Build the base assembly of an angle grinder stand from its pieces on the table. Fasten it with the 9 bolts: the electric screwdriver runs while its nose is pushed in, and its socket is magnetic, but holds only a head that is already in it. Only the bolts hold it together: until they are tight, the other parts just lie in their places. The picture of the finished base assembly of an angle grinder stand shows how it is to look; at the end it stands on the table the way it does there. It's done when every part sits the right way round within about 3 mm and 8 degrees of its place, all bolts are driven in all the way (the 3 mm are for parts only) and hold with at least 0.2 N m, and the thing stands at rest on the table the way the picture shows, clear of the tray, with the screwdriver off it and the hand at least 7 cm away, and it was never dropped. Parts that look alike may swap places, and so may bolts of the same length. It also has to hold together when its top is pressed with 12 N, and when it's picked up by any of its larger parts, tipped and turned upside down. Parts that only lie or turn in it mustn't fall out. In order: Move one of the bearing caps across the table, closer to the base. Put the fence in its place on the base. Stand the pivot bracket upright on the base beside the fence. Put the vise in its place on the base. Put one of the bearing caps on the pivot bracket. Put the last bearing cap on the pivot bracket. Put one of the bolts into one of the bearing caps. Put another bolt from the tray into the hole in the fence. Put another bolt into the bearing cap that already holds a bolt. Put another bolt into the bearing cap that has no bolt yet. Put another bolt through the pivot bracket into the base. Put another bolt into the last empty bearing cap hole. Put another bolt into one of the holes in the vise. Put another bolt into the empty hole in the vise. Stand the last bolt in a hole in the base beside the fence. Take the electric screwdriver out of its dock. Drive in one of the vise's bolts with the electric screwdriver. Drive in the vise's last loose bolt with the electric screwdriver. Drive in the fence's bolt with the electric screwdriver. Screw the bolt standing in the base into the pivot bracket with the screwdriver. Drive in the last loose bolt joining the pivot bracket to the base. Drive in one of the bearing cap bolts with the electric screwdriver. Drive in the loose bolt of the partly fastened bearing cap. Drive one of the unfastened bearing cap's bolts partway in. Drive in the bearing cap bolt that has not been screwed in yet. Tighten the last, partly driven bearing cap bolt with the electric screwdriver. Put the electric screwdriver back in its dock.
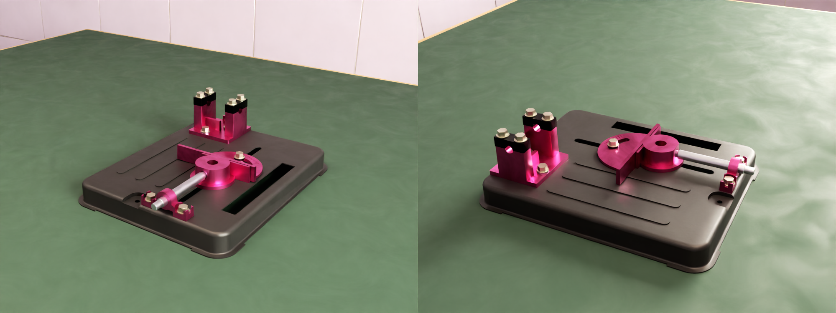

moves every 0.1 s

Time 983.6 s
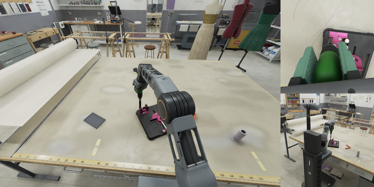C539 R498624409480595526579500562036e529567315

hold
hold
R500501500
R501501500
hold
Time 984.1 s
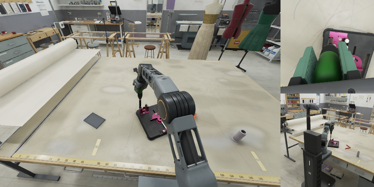C539 R498624409480594526579500562036e530567315

R501501500
hold
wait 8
R501501500
R501503500
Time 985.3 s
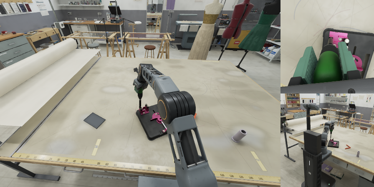C539 R499624409480594526579500562036e530567315

hold
R500504500
hold
R500504500
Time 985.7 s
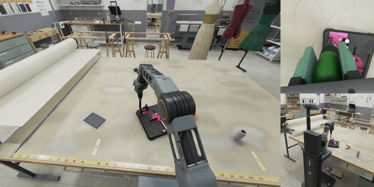C539 R499624409479594526579500562036e530567315

R500504500
hold
R500504500
hold
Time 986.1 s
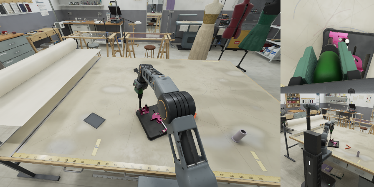C539 R499625409479594526579500562036e530567315

R500504500
R500505500
hold
hold
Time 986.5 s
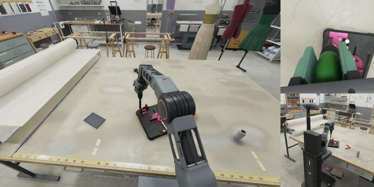C539 R499625409479594526579500562036e530567315

hold
hold
R500504500
hold
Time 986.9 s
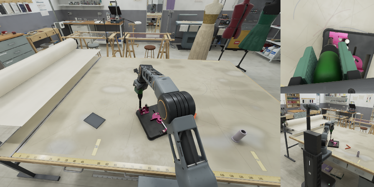C539 R499625409479594526579500562036e530567315

hold
hold
hold
hold
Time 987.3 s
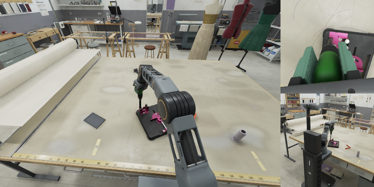C539 R499625409479594526579500562036e530567315

hold
hold
hold
hold
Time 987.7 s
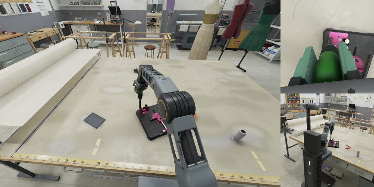C539 R499625409479594526579500562036e530567315

R500504500
hold
R500504500
R500504500
